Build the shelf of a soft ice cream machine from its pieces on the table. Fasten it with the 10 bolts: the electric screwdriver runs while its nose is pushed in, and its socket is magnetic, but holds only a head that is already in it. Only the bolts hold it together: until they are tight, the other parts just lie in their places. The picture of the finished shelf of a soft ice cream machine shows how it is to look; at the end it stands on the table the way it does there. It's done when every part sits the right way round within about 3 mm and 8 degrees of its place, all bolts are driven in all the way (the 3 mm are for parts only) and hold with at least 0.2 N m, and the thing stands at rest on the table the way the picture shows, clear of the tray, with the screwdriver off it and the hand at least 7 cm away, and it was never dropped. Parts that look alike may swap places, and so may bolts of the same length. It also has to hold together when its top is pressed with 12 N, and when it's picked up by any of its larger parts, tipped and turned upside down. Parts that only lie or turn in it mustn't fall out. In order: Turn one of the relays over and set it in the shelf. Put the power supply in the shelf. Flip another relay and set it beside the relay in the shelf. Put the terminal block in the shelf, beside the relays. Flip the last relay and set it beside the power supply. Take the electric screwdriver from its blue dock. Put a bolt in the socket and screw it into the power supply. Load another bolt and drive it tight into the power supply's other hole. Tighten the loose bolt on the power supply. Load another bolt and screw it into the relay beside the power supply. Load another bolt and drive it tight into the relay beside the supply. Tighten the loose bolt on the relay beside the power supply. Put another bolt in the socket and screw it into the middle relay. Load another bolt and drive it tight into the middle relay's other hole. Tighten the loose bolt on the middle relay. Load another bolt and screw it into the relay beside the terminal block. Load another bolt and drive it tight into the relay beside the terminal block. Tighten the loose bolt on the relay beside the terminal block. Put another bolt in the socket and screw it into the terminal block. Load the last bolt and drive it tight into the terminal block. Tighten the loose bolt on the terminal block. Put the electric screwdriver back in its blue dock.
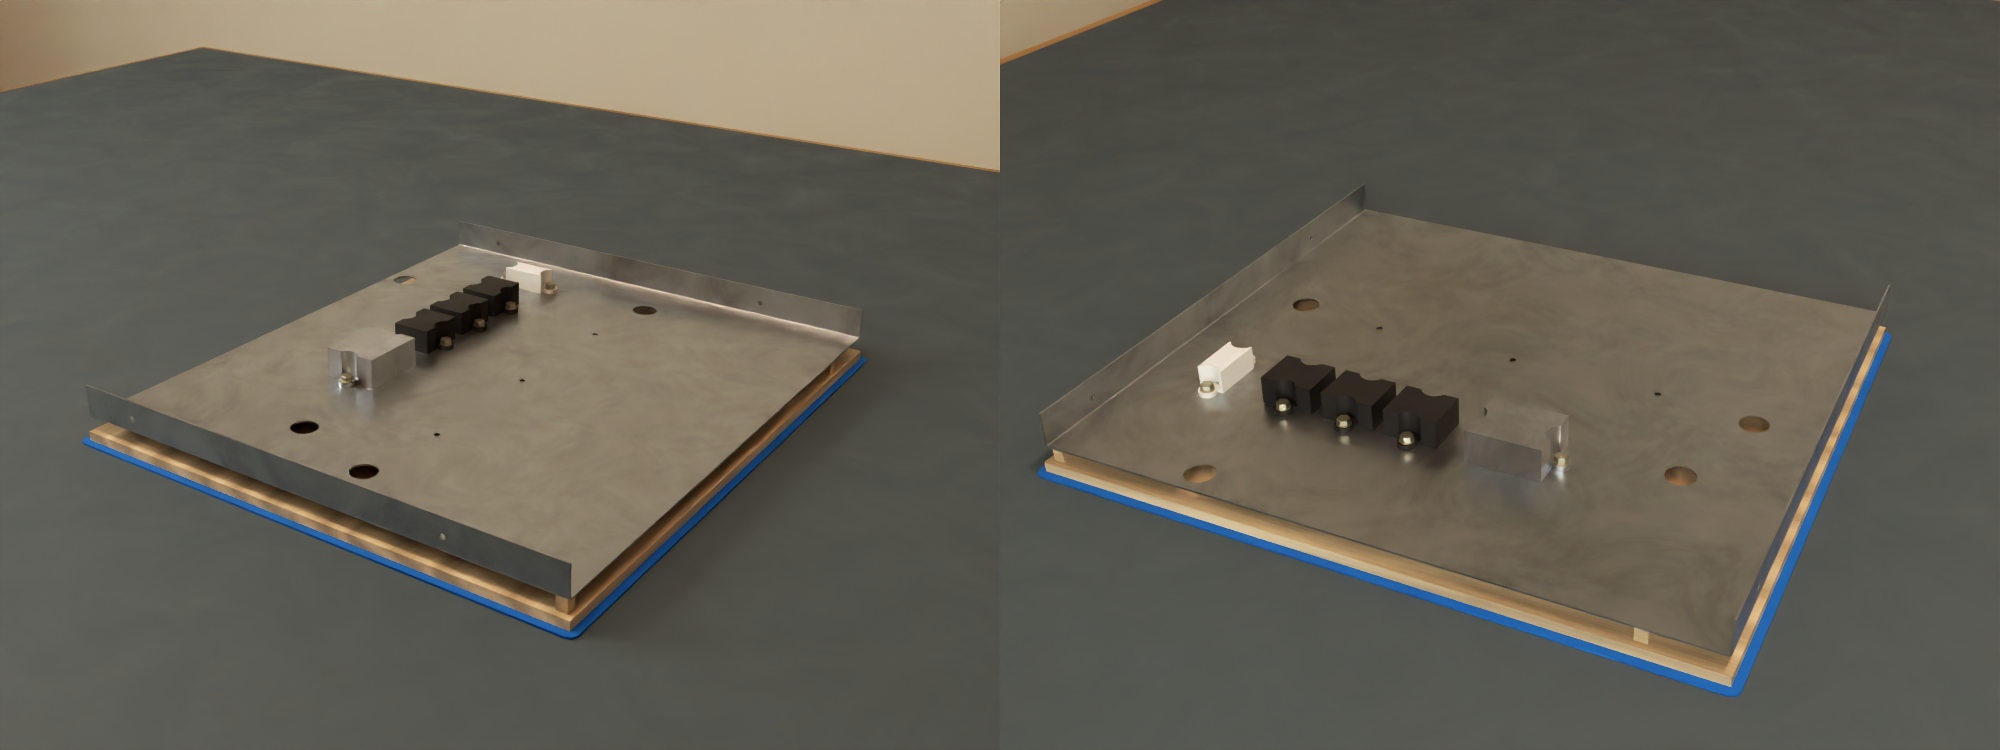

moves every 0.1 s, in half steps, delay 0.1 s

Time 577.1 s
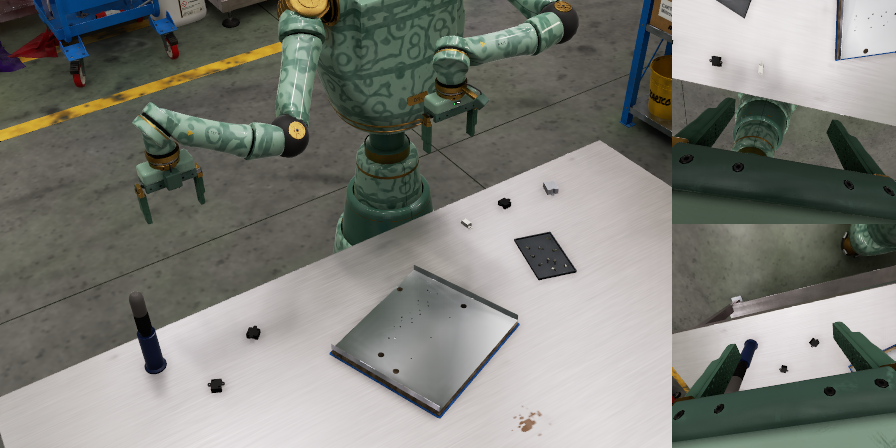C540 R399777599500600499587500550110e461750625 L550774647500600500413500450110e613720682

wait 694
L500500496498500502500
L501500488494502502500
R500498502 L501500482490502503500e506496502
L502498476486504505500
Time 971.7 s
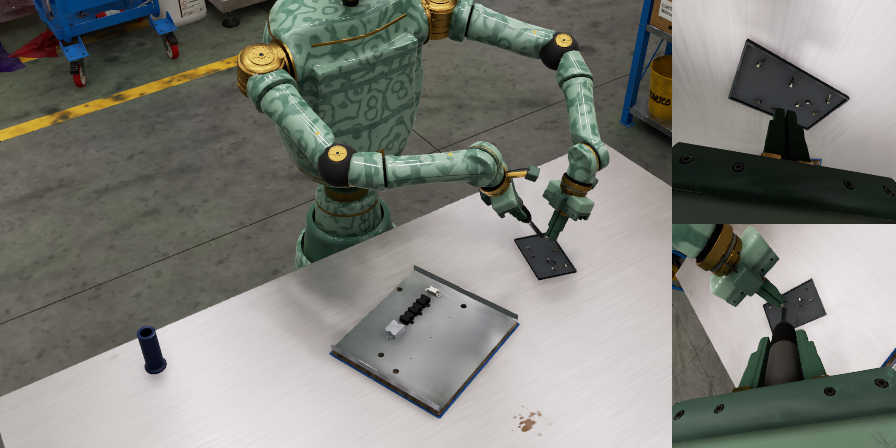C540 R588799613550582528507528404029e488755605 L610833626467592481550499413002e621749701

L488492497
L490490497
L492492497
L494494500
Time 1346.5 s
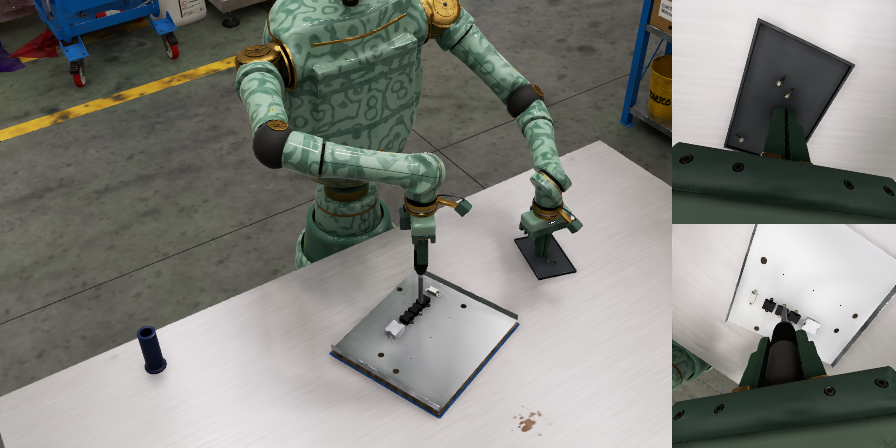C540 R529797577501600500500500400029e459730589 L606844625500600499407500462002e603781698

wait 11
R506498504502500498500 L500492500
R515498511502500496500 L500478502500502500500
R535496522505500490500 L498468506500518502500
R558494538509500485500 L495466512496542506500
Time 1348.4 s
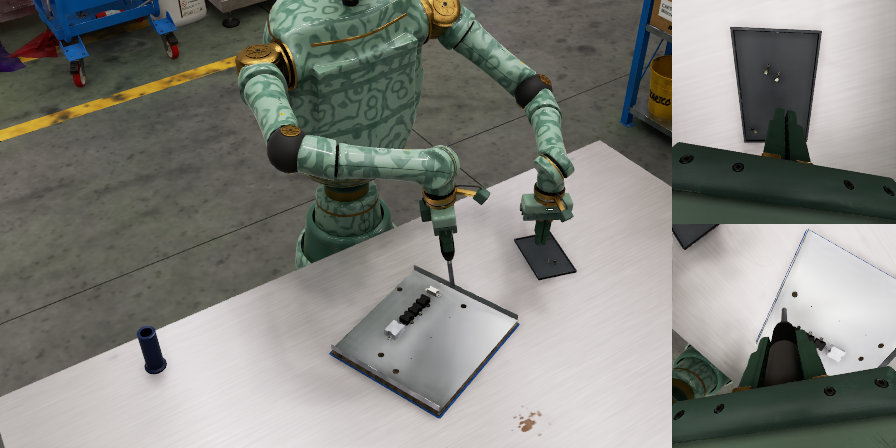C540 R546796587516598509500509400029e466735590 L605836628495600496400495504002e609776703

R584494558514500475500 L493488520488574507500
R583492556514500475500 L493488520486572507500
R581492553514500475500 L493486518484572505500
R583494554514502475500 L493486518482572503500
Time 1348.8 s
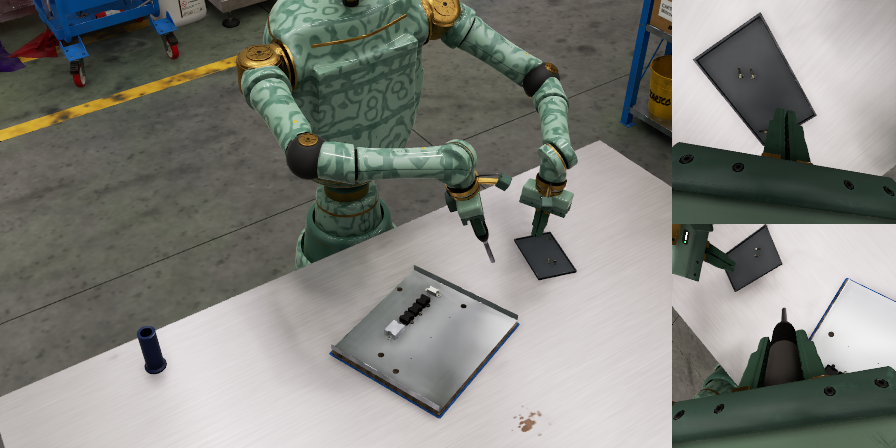C540 R565796599533593519503519402029e475742594 L603834633486599492418493557002e615772709

R583500552514502477500 L493488516480572503500
R577506549511500481500 L495490514480572503500
R560512538507500486500 L497492512478572501500
R537516522503500492500 L497492510478570501500
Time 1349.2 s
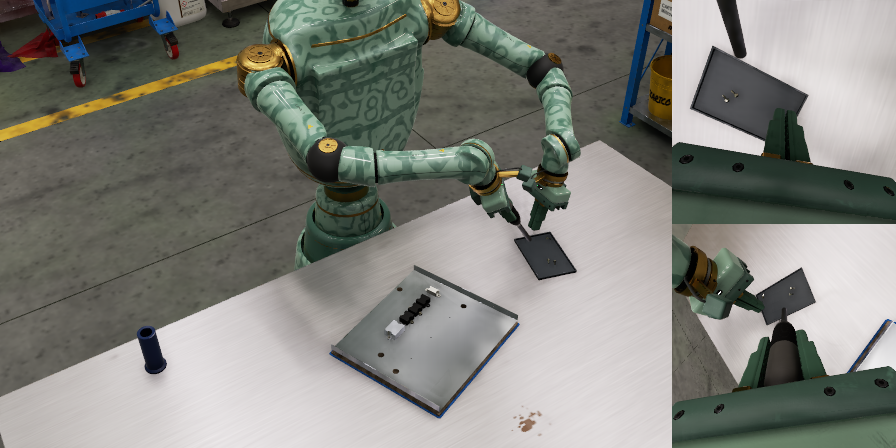C540 R583796610547584528506528404029e485749600 L602831636478597487461503592002e618769715

R515514511 L497494508476570498500
R504506504 L500496504474570498500
L502496502472568498500
L504498500470568498500
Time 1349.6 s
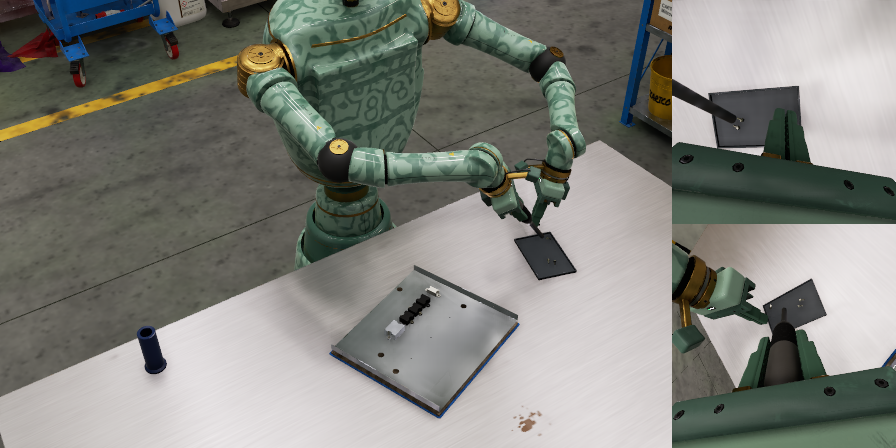C540 R588799613550582529507529405029e489751603 L602830637471594484514521597002e619767718

L504500498468568496500
L504500496468568494500
L506502494468566494500
L509504493466566494500
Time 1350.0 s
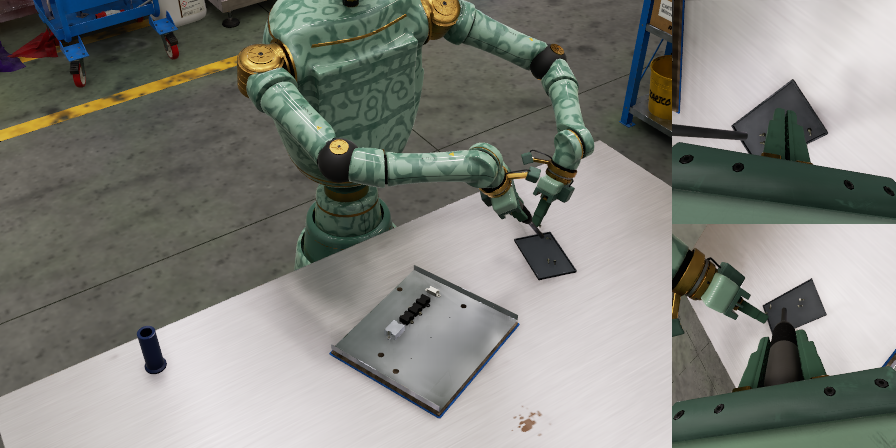C540 R588799613550582529507529405029e489751603 L603830637463591479560540570002e620766719

L511504491462564494500
L511504489462564492500
L511506487463564490500
L511506485461562489500
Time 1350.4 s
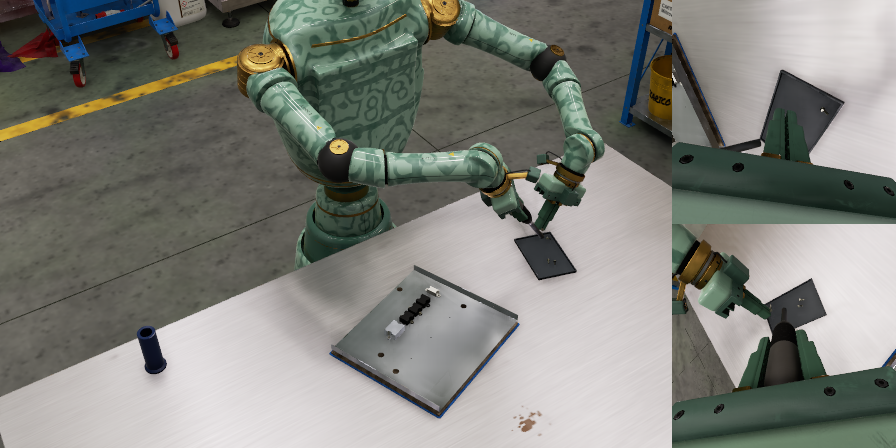C540 R588799613550582529507529405029e489751603 L605831635456587475585549521002e620766718

L511506485459562489500
L511506485457562489500
L513506485457560489500
L513508487455558487500
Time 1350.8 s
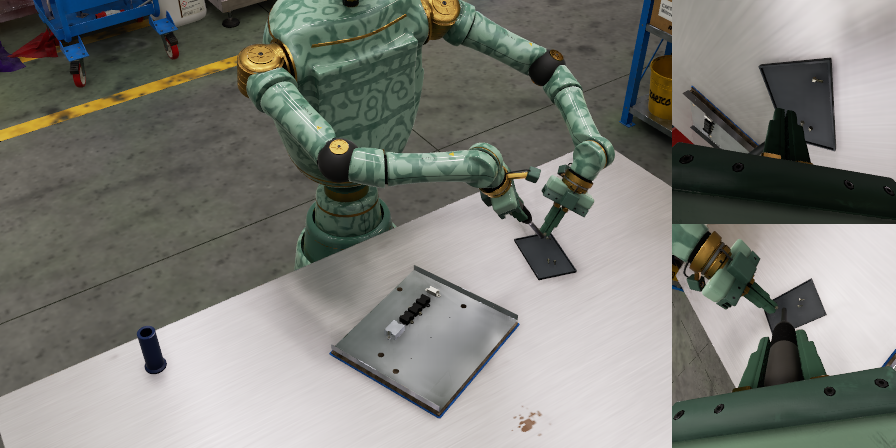C540 R588799613550582529507529405029e489751603 L608833631450582471585540465002e618768714

L509506487453558485500
L507504484453558485500
L503498484461546487500
L497490488474528492500
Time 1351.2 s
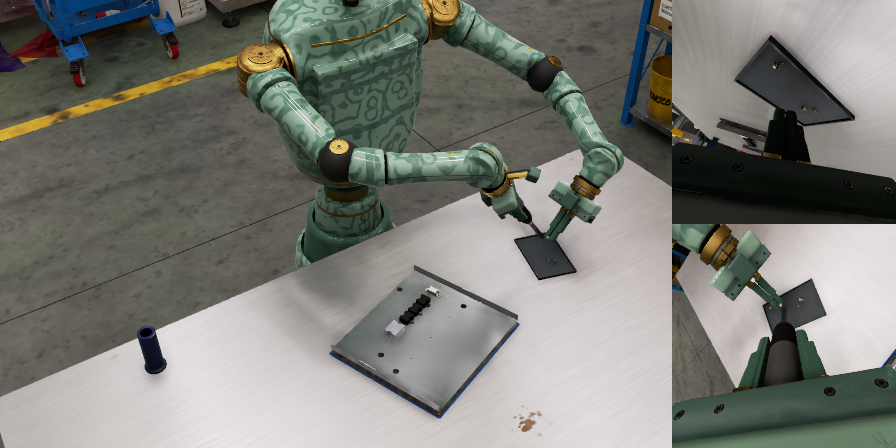C540 R588799613550582529507529405029e489751603 L610835628444576467562512422002e616769710

L494488494488514495500
L496492498496506498500
hold
hold
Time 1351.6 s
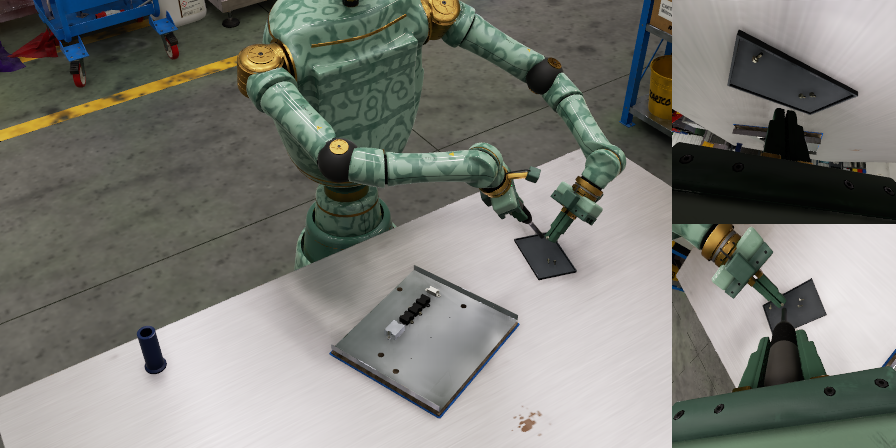C540 R588799613550582529507529405029e489751603 L610833626442574466550500413002e616769708

hold
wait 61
L494496500500502502500
L488496497
L486496495498500502500
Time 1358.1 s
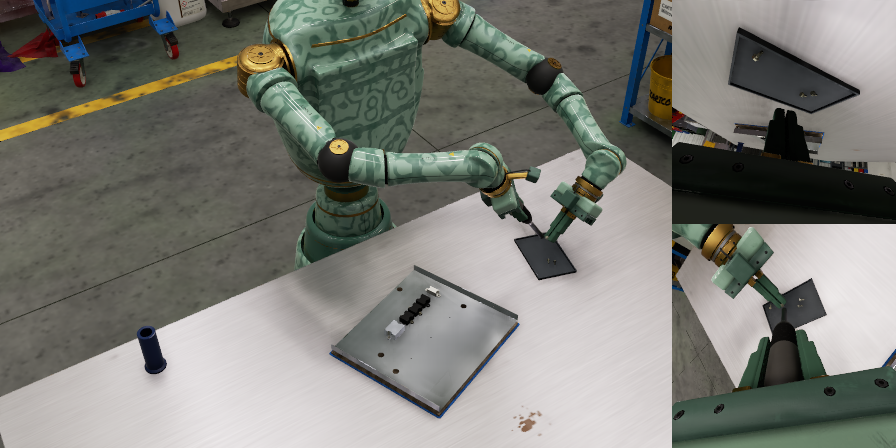C540 R588799613550582529507529405029e489751603 L609833625441574467549500413002e616769708

L486494495
L492492495
L496494498
L496496500
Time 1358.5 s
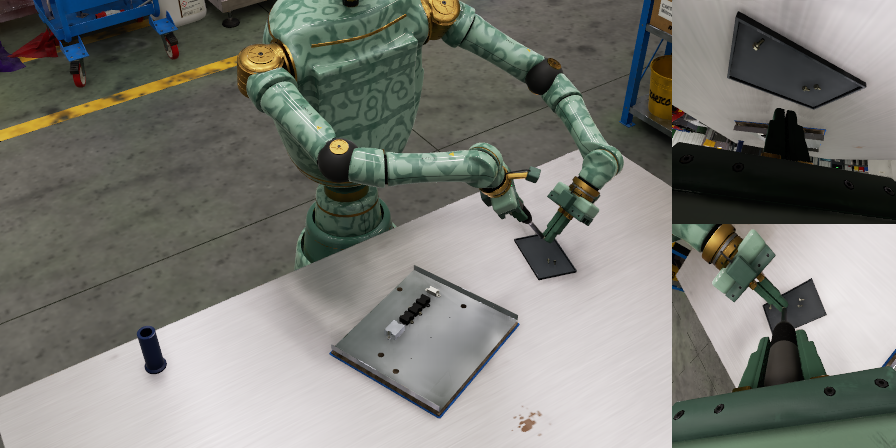C540 R588799613550582529507529405029e489751603 L607832624441573466550500413002e616769708

L496496500
hold
L498496500
hold
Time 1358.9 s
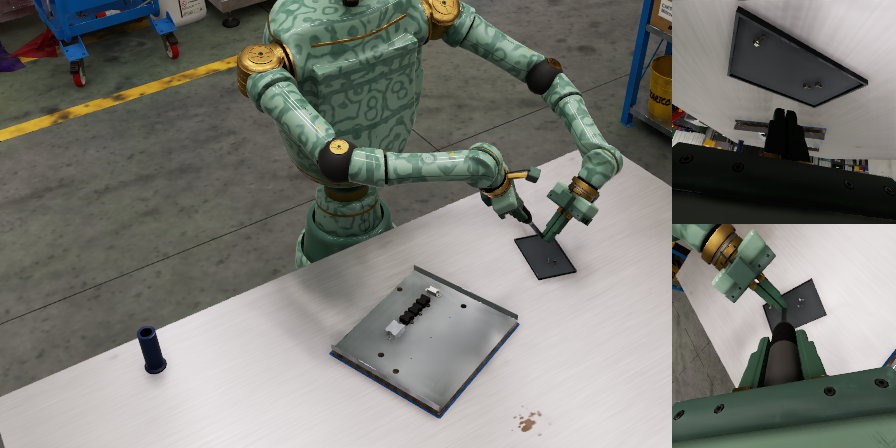C540 R588799613550582529507529405029e489751603 L606831624441573466550500413002e616769708

hold
hold
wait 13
L498496502
L498494500
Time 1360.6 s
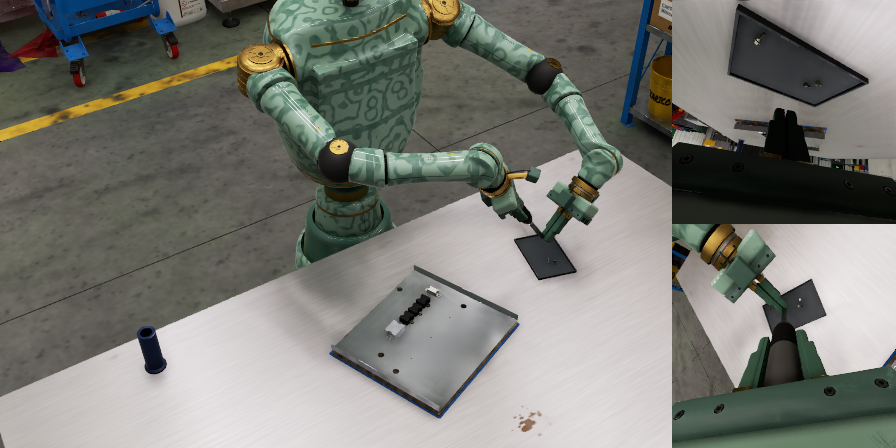C540 R588799613550582528507529405029e489751603 L606831624441573466550500413002e616769708

L496494498
L494492498
hold
L496490498
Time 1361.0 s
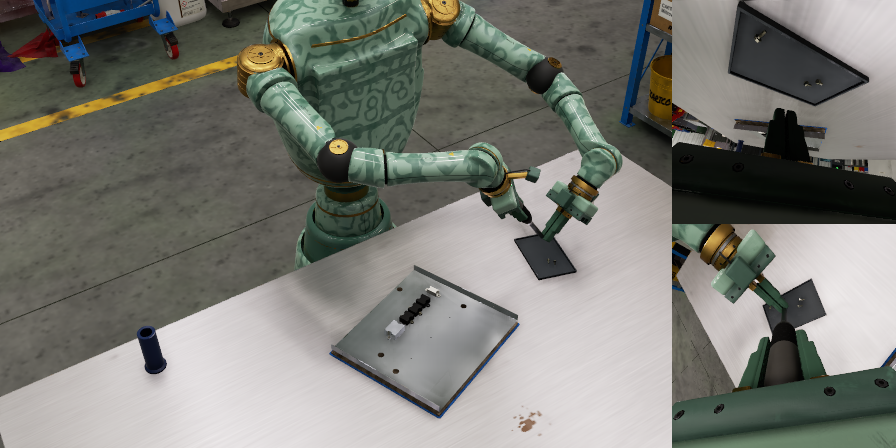C540 R588799613550582529507529405029e488751603 L606831624441574466550500413002e616769708

hold
hold
L498498500
R500502504500500500500 L498500502
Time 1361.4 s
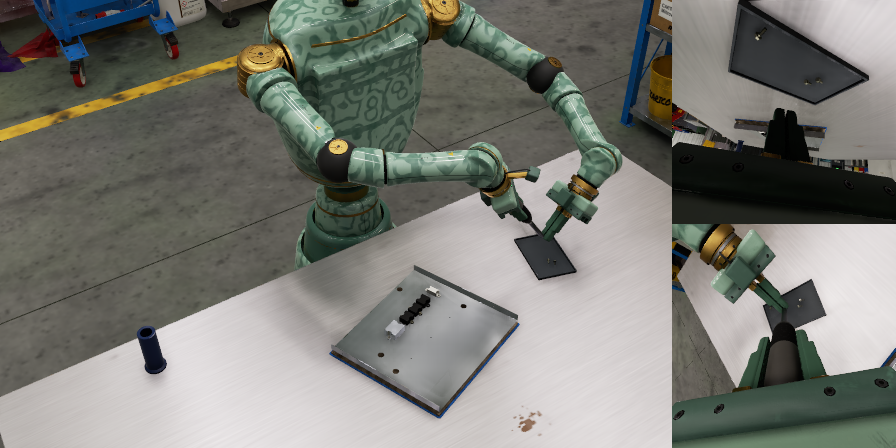C540 R588799613550582529507529405029e488751603 L606830624442574466550500413002e616769708

L500500502
L502500502
hold
hold
